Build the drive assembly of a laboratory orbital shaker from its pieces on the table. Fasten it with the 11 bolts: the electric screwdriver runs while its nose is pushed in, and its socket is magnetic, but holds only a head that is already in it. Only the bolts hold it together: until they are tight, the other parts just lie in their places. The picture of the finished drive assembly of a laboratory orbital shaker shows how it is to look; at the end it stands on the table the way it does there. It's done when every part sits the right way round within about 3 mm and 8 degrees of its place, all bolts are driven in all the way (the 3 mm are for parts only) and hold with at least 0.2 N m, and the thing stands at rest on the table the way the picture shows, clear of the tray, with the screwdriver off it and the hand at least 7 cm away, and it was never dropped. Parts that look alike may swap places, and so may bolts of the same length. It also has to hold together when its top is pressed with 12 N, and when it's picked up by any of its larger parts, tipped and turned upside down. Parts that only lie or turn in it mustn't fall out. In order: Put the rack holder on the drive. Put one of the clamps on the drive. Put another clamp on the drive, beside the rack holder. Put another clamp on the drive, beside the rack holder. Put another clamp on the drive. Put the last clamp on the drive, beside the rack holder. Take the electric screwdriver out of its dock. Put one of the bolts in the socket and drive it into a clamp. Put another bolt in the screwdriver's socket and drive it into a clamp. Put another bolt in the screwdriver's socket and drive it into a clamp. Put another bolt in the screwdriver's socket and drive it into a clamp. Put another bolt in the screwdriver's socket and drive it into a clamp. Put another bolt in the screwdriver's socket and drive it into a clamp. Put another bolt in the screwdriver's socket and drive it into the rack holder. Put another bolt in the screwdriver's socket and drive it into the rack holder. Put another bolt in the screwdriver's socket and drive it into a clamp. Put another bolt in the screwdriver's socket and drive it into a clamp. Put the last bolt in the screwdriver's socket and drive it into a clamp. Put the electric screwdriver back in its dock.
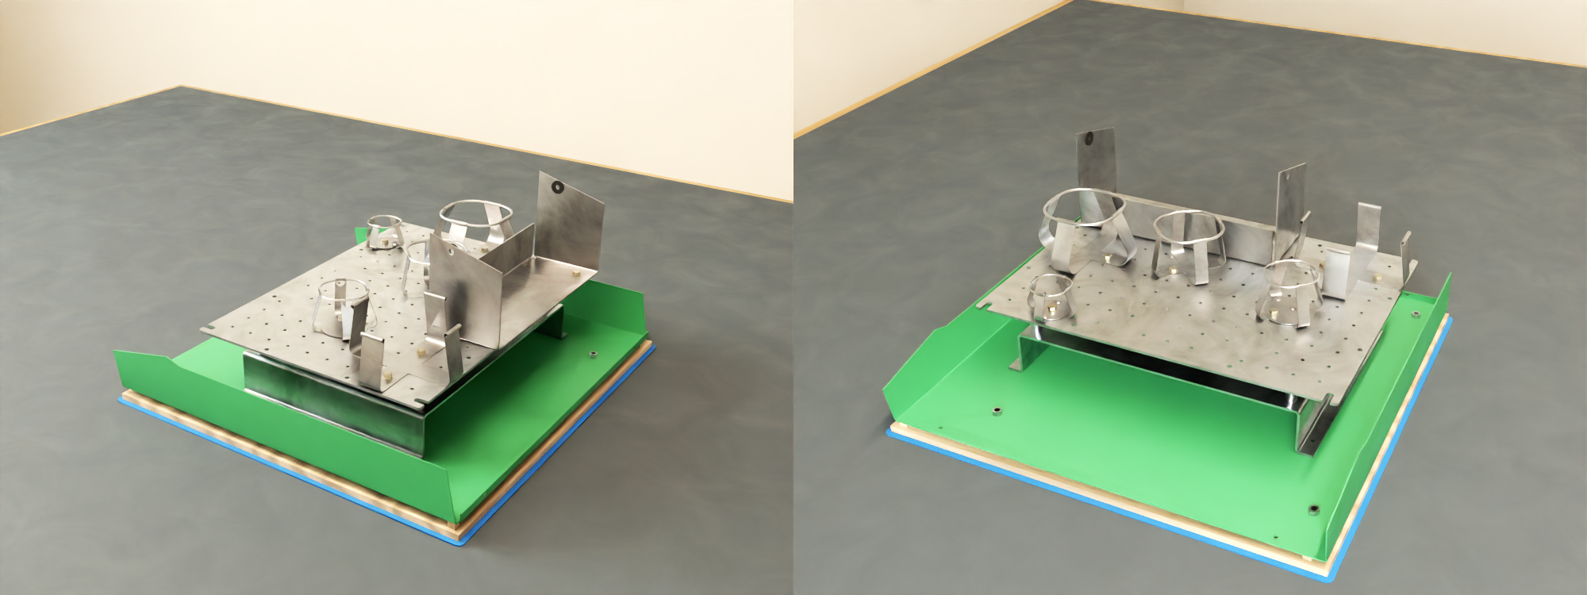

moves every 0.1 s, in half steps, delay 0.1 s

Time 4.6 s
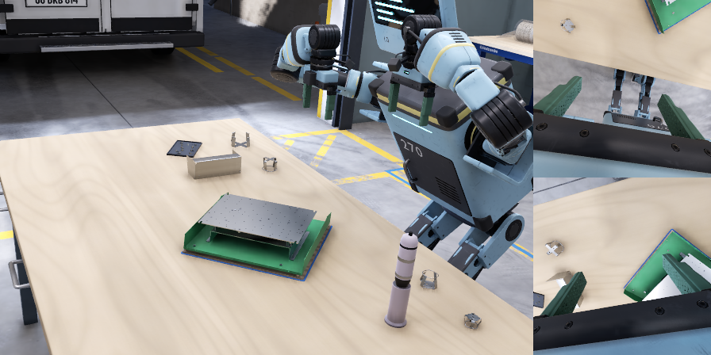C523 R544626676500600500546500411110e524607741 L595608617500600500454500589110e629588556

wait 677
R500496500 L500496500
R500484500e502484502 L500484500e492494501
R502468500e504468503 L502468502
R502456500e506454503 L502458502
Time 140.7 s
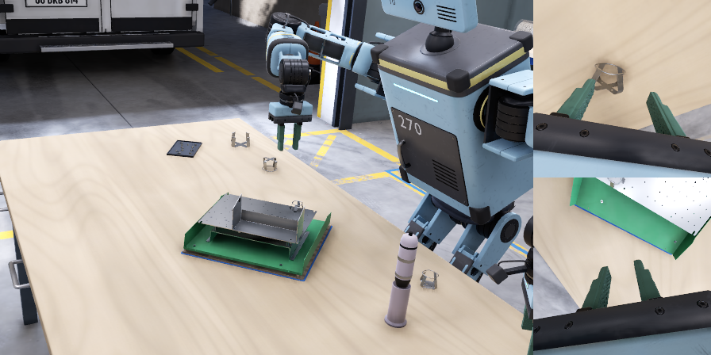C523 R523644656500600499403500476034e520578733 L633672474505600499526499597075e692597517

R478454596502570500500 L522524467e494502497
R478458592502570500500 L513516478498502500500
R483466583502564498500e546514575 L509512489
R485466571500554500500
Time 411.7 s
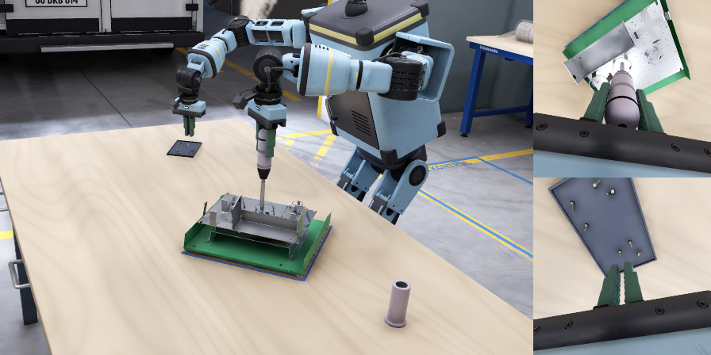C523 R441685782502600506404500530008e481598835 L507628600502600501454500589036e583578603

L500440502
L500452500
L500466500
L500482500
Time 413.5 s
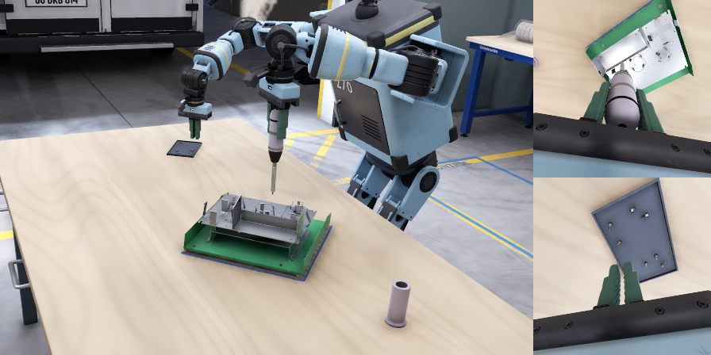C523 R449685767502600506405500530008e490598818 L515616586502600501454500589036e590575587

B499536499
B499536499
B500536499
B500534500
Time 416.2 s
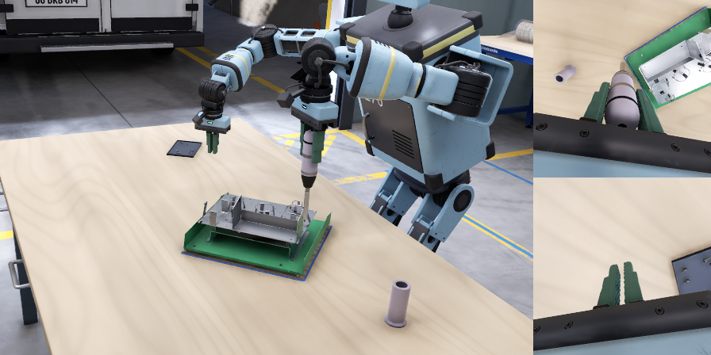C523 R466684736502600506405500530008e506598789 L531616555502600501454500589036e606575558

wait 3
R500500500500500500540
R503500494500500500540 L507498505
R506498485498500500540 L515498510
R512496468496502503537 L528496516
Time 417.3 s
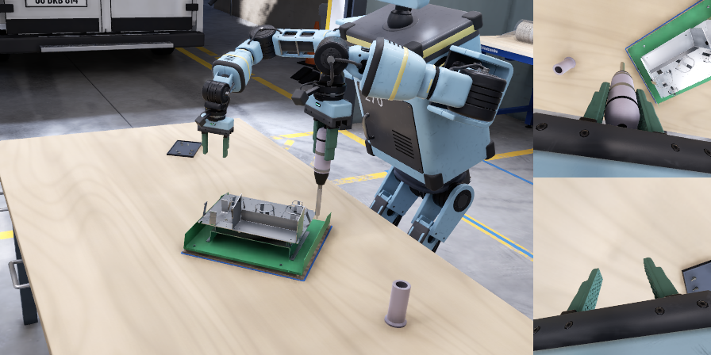C523 R470682723500600502405499532060e503598784 L542615562501600500454500589036e618576554

R536484403492504503500 L588496553
R533484401490504503500 L585494551
R536492403492504503500 L579500548
R531486399490504503500 L568492541500500500500
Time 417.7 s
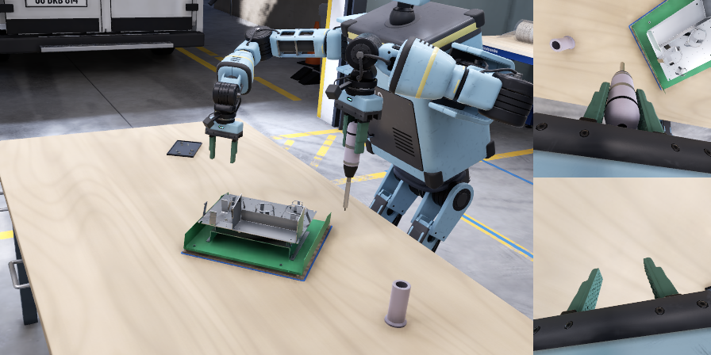C523 R478679702498600496406499535060e499598772 L560615573501600500454500589036e633577552

R531488401490504503500e479502436 L555494533
R527488402492504503500 L537496521e530502500
R525488400492504503500 L524498515
R527482402491506505500 L509494507
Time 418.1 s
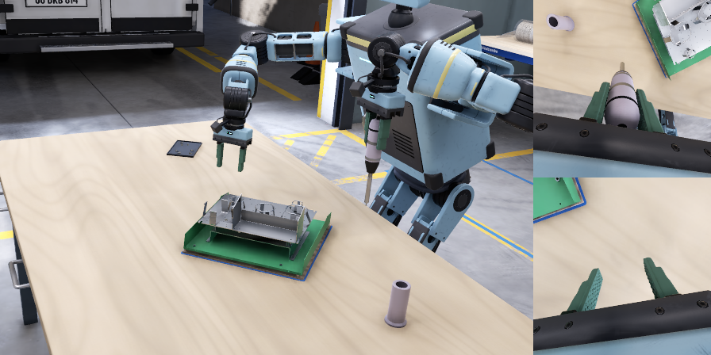C523 R484676680495599491407499538060e496598756 L570614579501600500454500589036e640578552

R540494406490504503500
R536486404490504503500 L500496500
R536486403490504503500
R533486401491504505500
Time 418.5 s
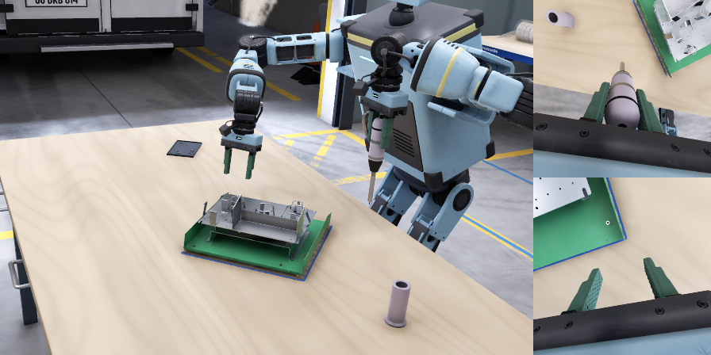C523 R491674659492598484409499541060e496600740 L571614580501600500454500589036e640578552

R534484403492504503500
R532482405492504503500e510500420
R534482405491504505500 Le502500500
R532484405491504505500
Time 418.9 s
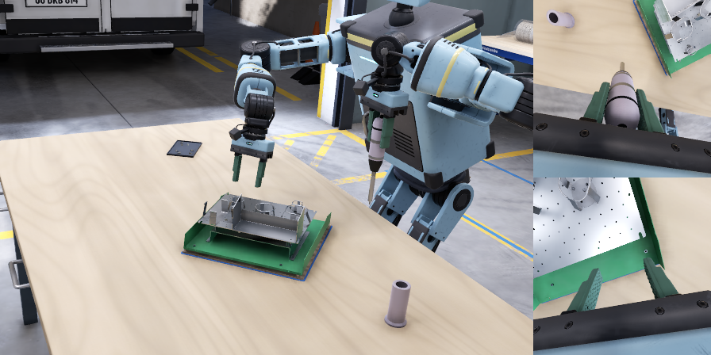C523 R498671638489597479410499544060e499601723 L571614580501600500454500589036e640579552

R529472399490504503500
R532488403492504503500 L500504502500500500500
R526484408491504505500 L500498500
R524488424492504503500
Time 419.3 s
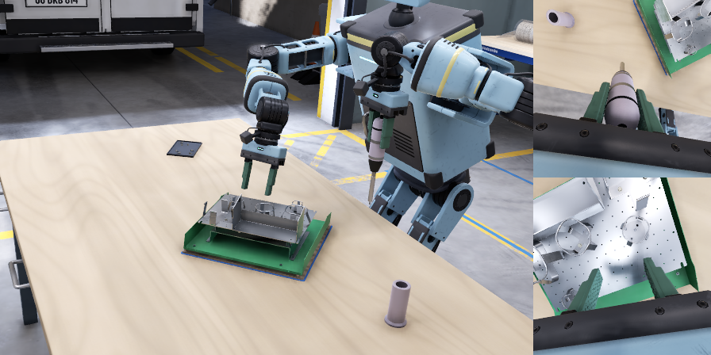C523 R505666617485595473412499547060e507600705 L571614580501600500454500589036e640578552

R524492440494502503500
R519496459
R511498474496500501500
R505500489
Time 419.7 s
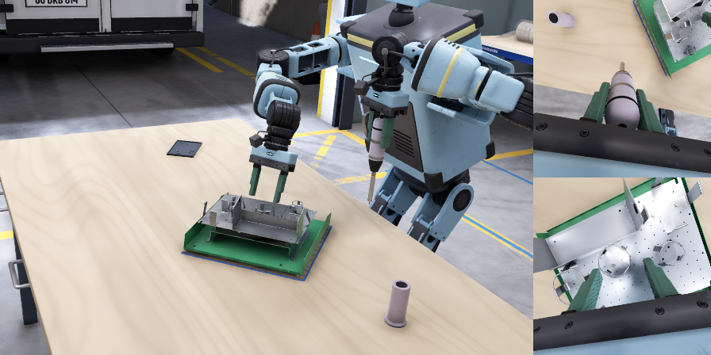C523 R509665605483594470412499548060e512601697 L571614579500600500454500589036e640578552

hold
R500498500
hold
hold
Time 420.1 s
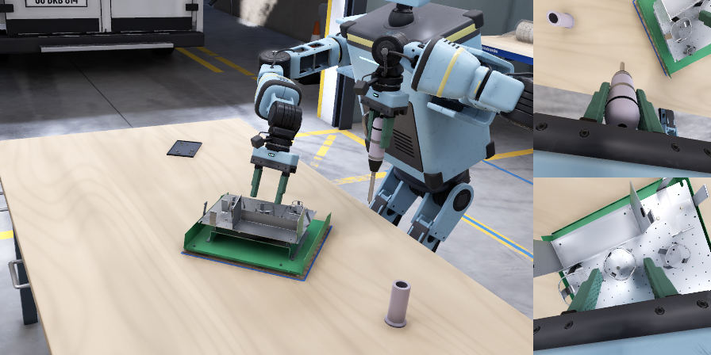C523 R509665604483594469412500548060e512601697 L571614580500600500454500589036e640578552

hold
R500500500
hold
hold
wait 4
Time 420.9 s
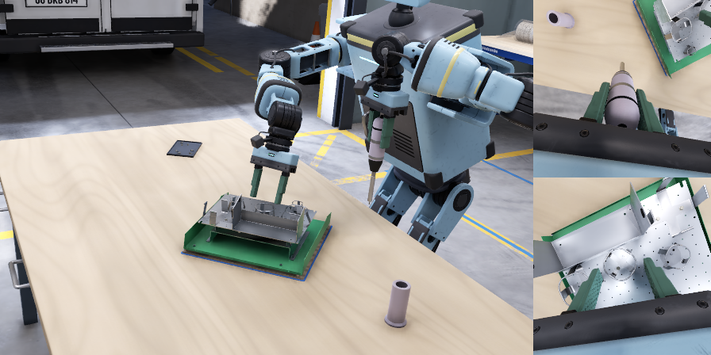C523 R509665604483594469412500548060e512601697 L571614580500600500454500589036e640578552

hold
hold
hold
hold
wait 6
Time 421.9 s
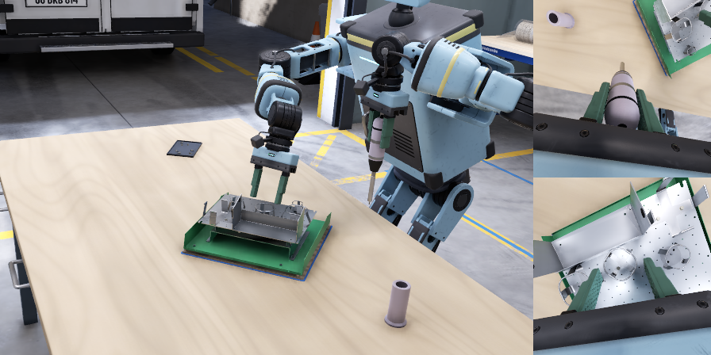C523 R509665604483594469412500548060e512601697 L571614580500600500454500589036e640578552

hold
hold
hold
hold
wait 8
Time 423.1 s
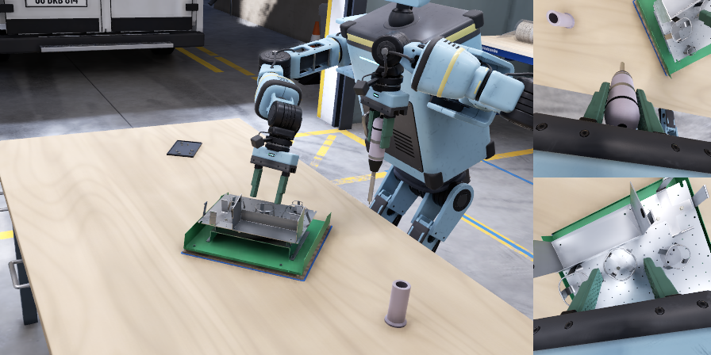C523 R509665604483594469412500548060e512601697 L571614580500600500454500589036e640578552

hold
hold
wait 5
R502504498
R503510496
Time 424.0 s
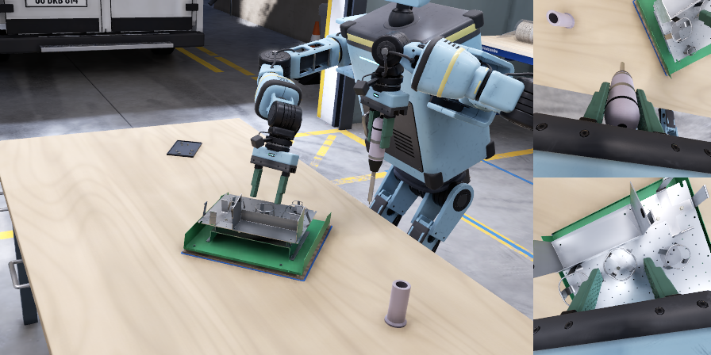C523 R509665604483594469413500548060e512601697 L571614580500600500454500589036e640578552

R503514496502498500500
R501514494
R499516494
R497520494
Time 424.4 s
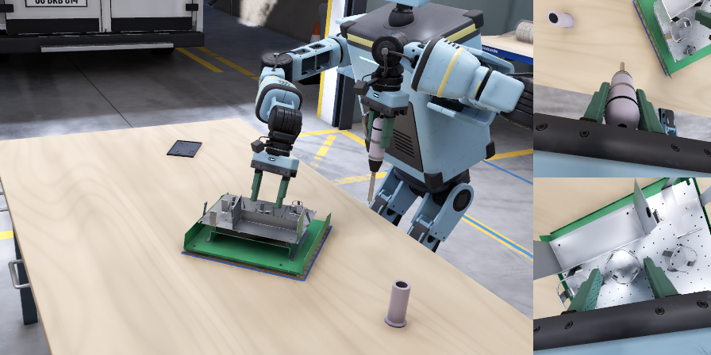C523 R510668602483594470412500548060e514603695 L571614580500600500454500589036e640578552

R495518495
R497512494
R499506496
hold
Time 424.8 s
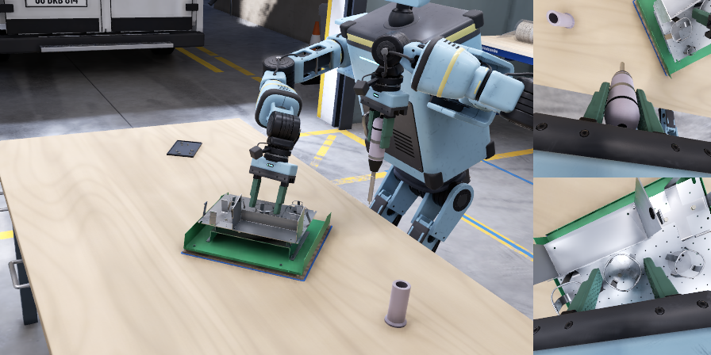C523 R509671601483594470412500548060e516605694 L571614580500600500454500589036e640578552

hold
R500500500500500500482
hold
R500500500
hold
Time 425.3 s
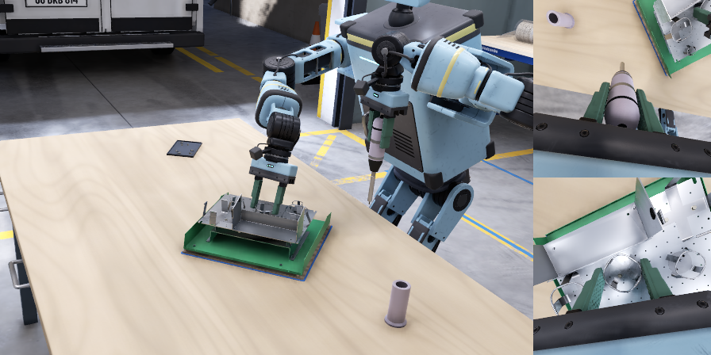C523 R509671601483594470412500548051e516605694 L571614580500600500454500589036e640578552

hold
hold
hold
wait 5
R502500500
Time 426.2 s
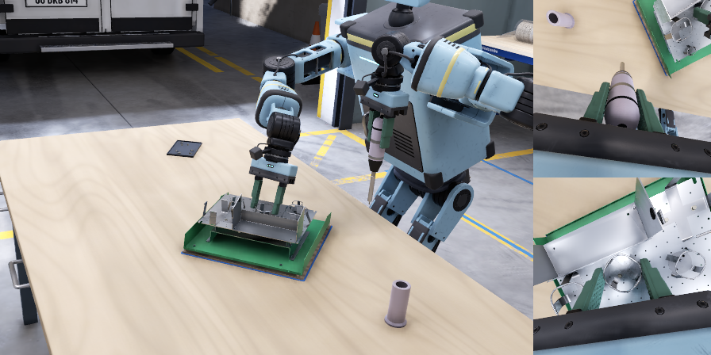C523 R509671601483594470412500548051e516605694 L571614580500600500454500589036e640578552

R502502500500498500500
hold
R502502500500496500500
hold
R502502500500494500500
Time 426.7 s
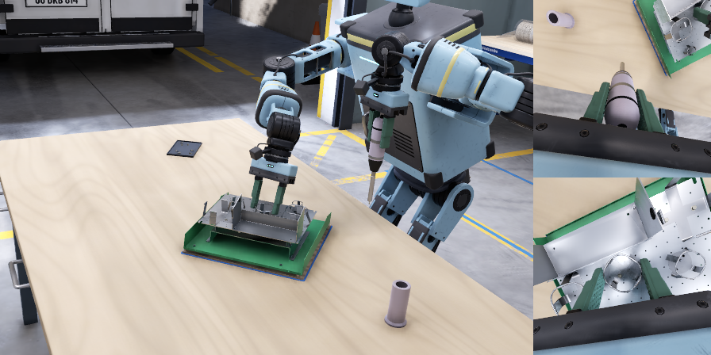C523 R509671601483594470412500547051e516605694 L571614580500600500454500589036e640578552

hold
R502502500500494500500
hold
R504502499500496500500
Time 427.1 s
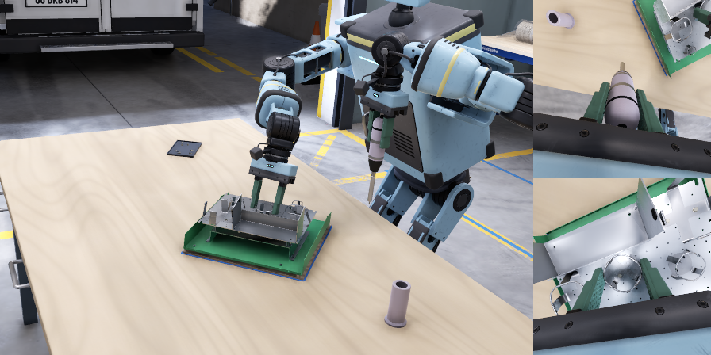C523 R509671601484594469411500545051e516605694 L571614580500600500454500589036e640578552

R504502499500496500500
R504502499500494500500
R504502499500494500500
hold
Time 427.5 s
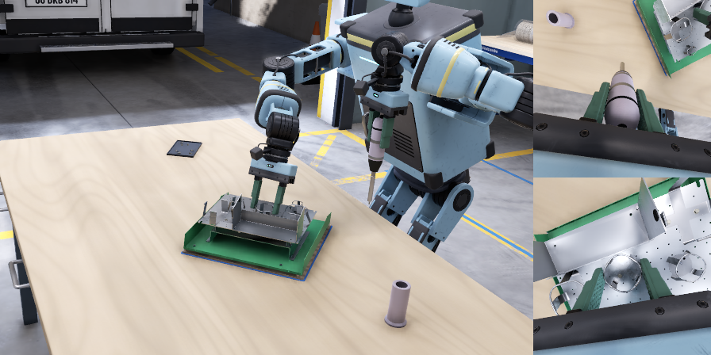C523 R509671601485594469410500543051e515605694 L571614580501600500454500589036e640578552

R504502499500496500500
R504500499500494500500
R504500499500494500500
hold
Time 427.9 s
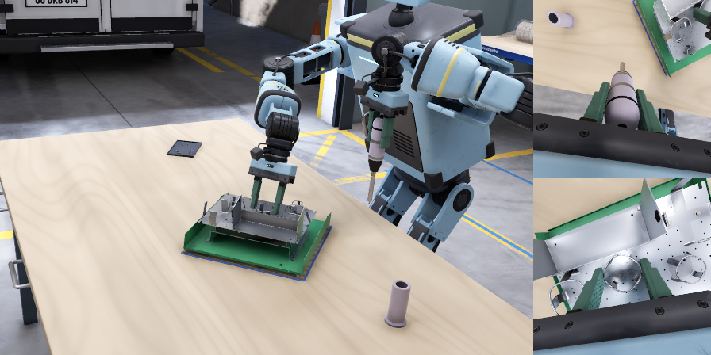C523 R509671601485594468409500541051e515605694 L571614580501600500454500589036e640578552

R504500499500496500500
R504500499500494500500
R504500499500494500500
hold
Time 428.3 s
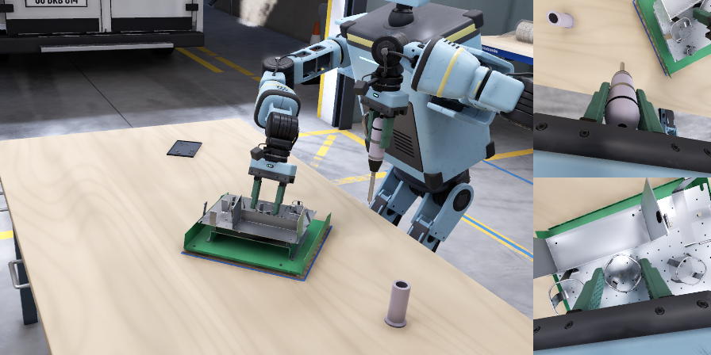C523 R509671601486594468408500540051e515605694 L571614580500600500454500589036e640578552

R504502499500494500500
hold
hold
R504502499500494500500
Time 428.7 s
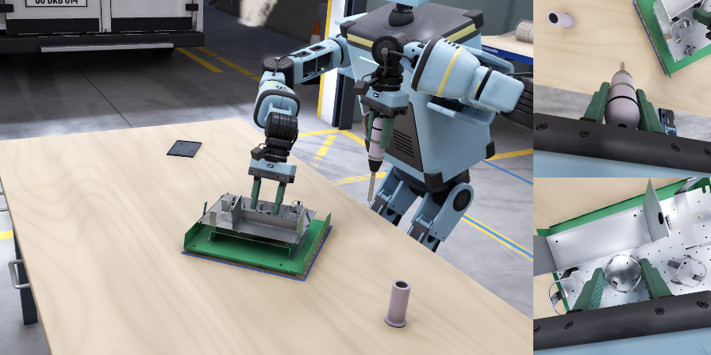C523 R509671601486594468407500538051e515605694 L571614580500600500454500589036e640578552

hold
hold
R504502499502496500500
R504502499502494500500
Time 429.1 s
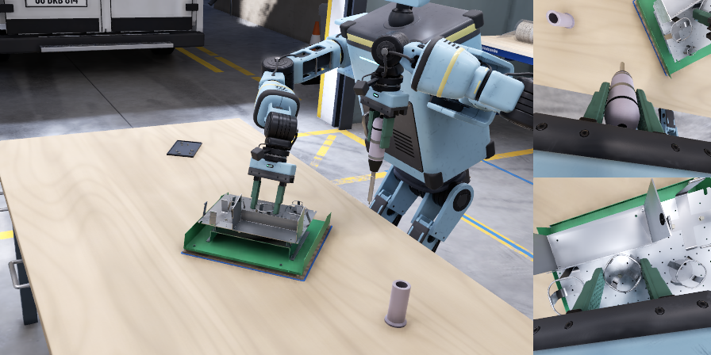C523 R509671601487594467407500536051e515605694 L571614580500600500454500589036e640578552

R504502499500494500500
R504502499500494500500
R504502497500494500500
R502502498500494500500
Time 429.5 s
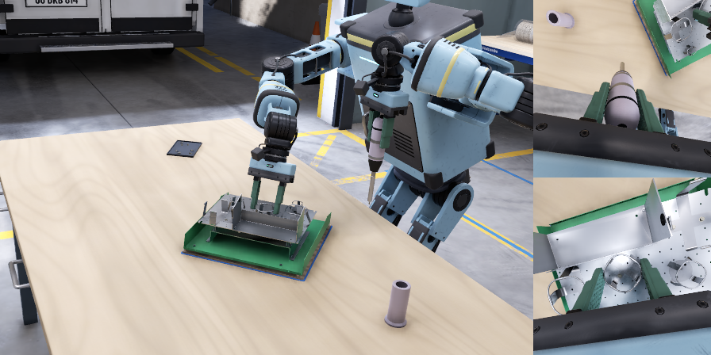C523 R509671601487594468406499535051e515605694 L571614580500600500454500589036e640578552

R502502498500494500500
hold
hold
hold
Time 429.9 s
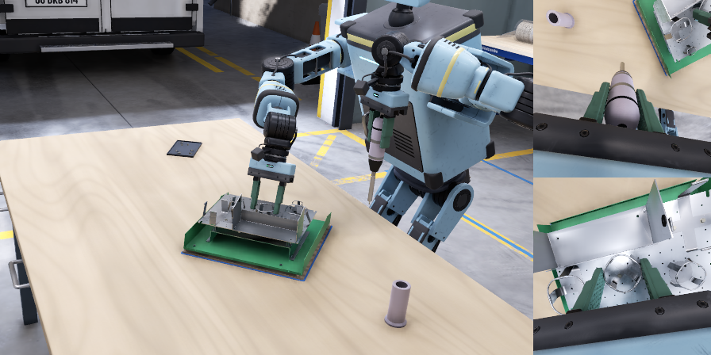C523 R509671601488594468406499533051e515605694 L571614580500600500454500589036e640578552

hold
hold
hold
hold
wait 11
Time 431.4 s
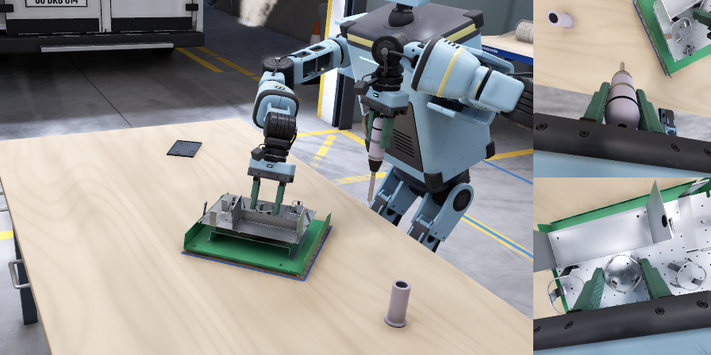C523 R509671601488594468406500533051e515605694 L571614580500600500454500589036e640578552

hold
hold
hold
hold
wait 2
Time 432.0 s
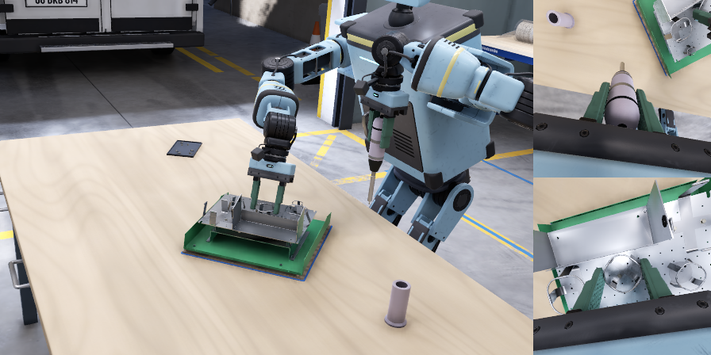C523 R509671601488594467406500533051e515605694 L571614580500600500454500589036e640578552

hold
hold
hold
hold
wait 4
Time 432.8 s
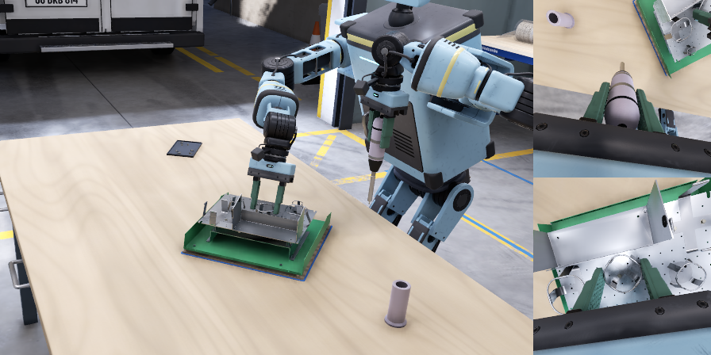C523 R509671601488594467406500533051e515605694 L571614580500600500454500589036e640578552

hold
hold
hold
hold
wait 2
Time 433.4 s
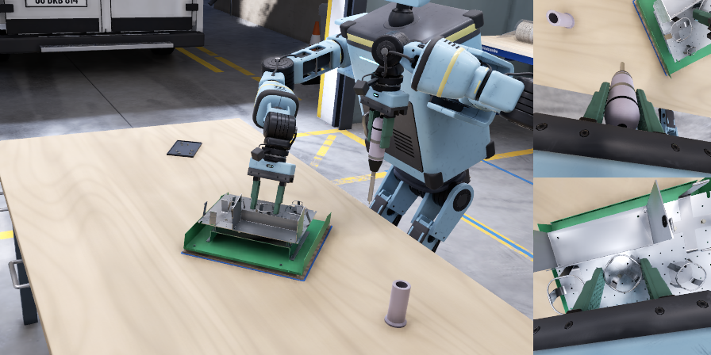C523 R509671601488594467406500533051e515605694 L571614580500600500454500589036e640578552

hold
hold
hold
hold
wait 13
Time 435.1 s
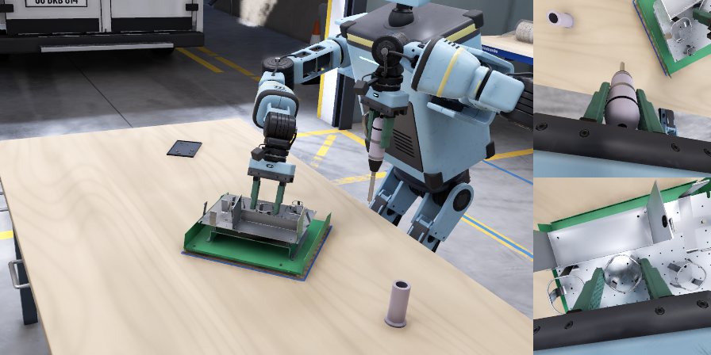C523 R509671601488594467406500533051e515605694 L571614580500600500454500589036e640578552

hold
hold
hold
hold
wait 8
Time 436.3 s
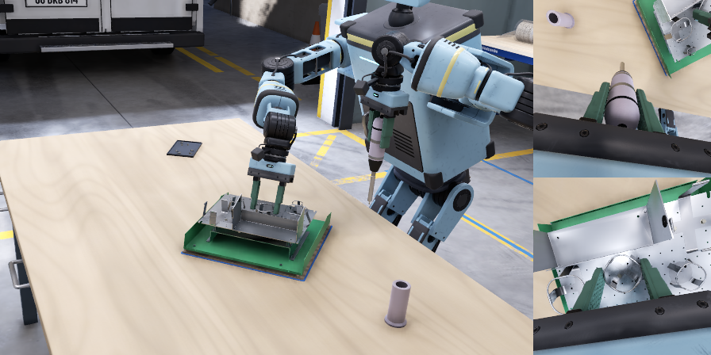C523 R509671601488594467406500533051e515605694 L571614580500600500454500589036e640578552

hold
hold
hold
hold
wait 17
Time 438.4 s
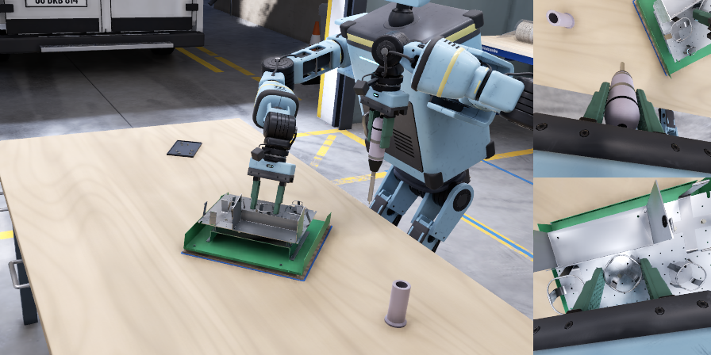C523 R509671601488594467406500533051e515605694 L571614580500600500454500589036e640578552

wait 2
R504502499500498500500
hold
R504502499500496500500
R504502499500494500500
hold
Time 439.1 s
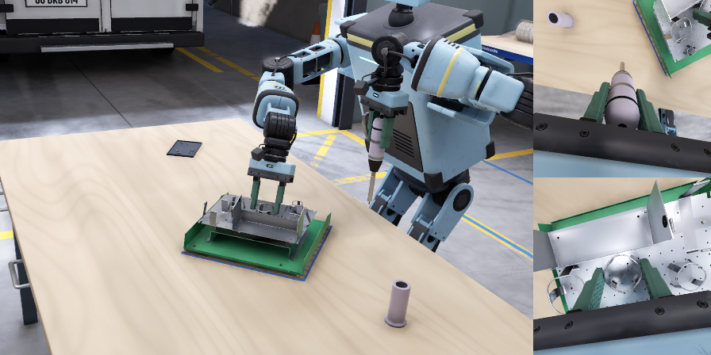C523 R509671601489594467405500531051e515605695 L571614580500600500454500589036e640578552

R504502499500496500500
R504502497500496500500
R504502497500494500500
hold
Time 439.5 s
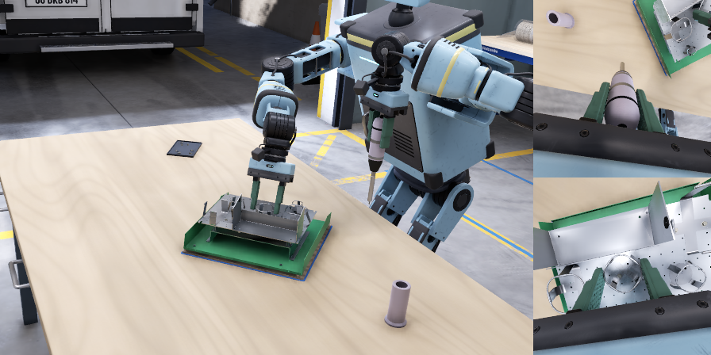C523 R509671601489594467404499530051e515605695 L571614580500600500454500589036e640578552

hold
hold
hold
hold
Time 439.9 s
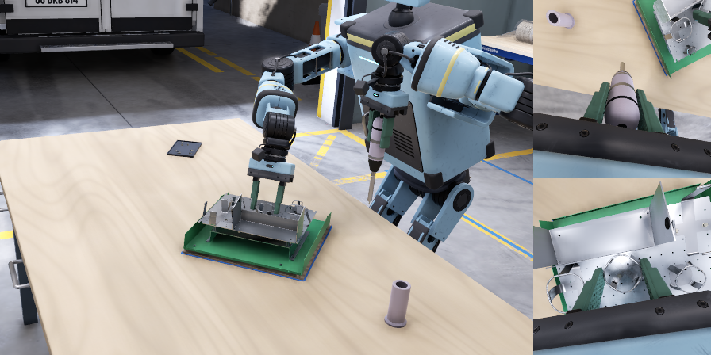C523 R509671601489594467404499529051e515605695 L571614580500600500454500589036e640578552

hold
hold
hold
hold
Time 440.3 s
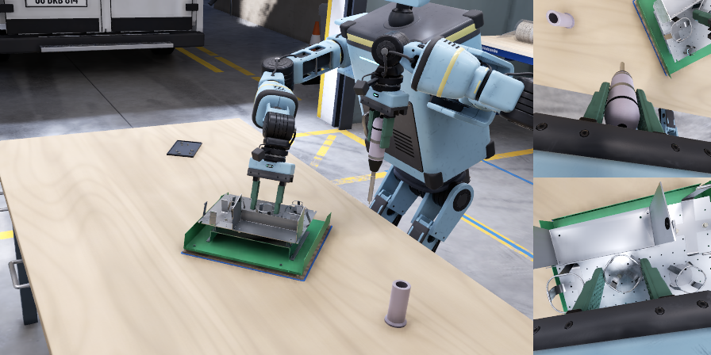C523 R509671601489594467404499529051e515605695 L571614580500600500454500589036e640578552

hold
hold
hold
hold
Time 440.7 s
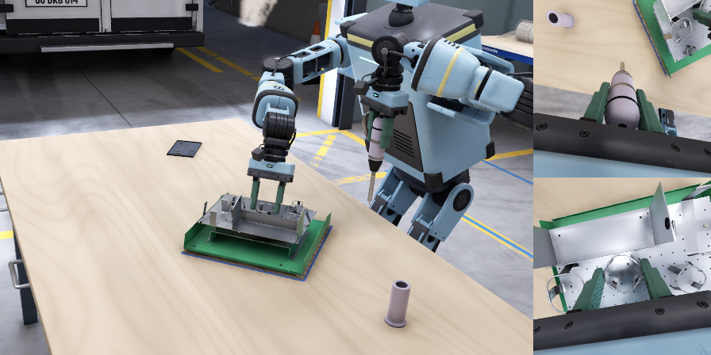C523 R509671601489594467404499529051e515605695 L571614580500600500454500589036e640578552

hold
hold
hold
hold
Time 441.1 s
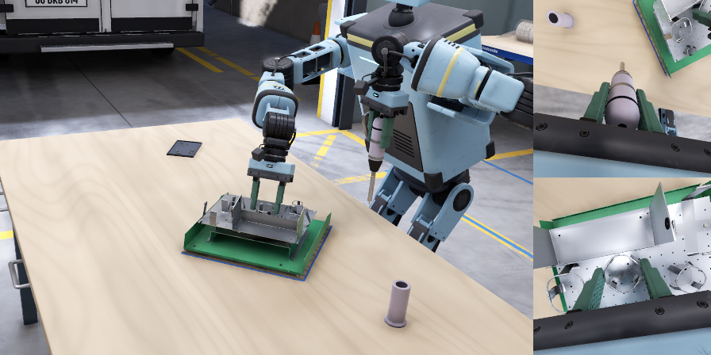C523 R509671601489594467404499529051e515605695 L571614580500600500454500589036e640578552

hold
hold
hold
hold
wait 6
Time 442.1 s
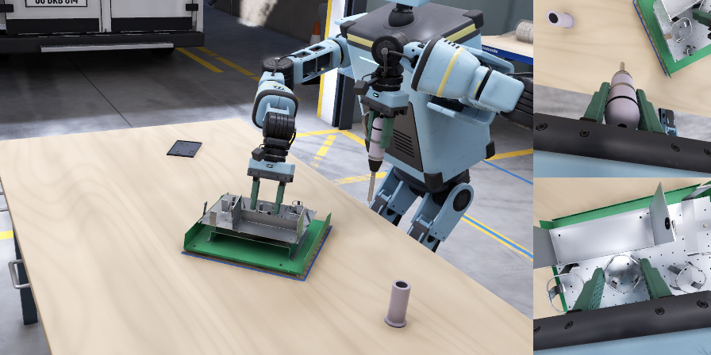C523 R509671601489594467404499529051e515605695 L571614580500600500454500589036e640578552

hold
hold
hold
hold
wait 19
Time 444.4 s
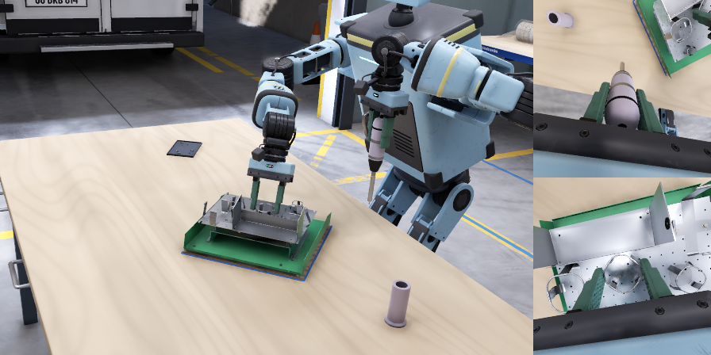C523 R509671601489594467404499529051e515605695 L571614580500600500454500589036e640578552

hold
hold
hold
hold
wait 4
